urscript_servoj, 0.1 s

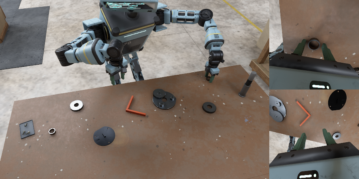R joints 135 50 -81 99 -77 108 -144, 503 -283 285, 0 0 -100, 26 -97 0, 57. L joints 131 57 -125 86 -82 65 -78, 543 422 14, 1 0 -100, 97 -24 1, 56. Torso joints 355. Base. Camera 1276 -578 1078, -61 31 -73, 47 88 -1
servoj([2.3603, 0.8798, -1.4124, 1.7253, -1.3493, 1.8934, -2.5082]) # right
rq_move(122) # right
servoj([2.2945, 0.9888, -2.1764, 1.5014, -1.4274, 1.1335, -1.3596]) # left
rq_move(126) # left
set_torso([0.355])
set_base([0.000, 0.000, 0.0000])

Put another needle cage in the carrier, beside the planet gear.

rq_move(198) # left
